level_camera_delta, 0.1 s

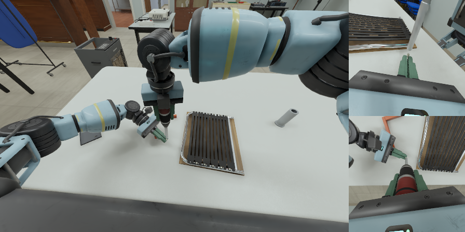R -33 307 259, 0 100 -4, 99 0 14, 37. L -46 485 269, 75 40 -52, -56 -1 -83, 2. Base. Head 5 50. Camera 530, 0 76 65, 100 0 0

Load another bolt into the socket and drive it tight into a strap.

R500499500500500500488 L502499500500500500498 B500500500
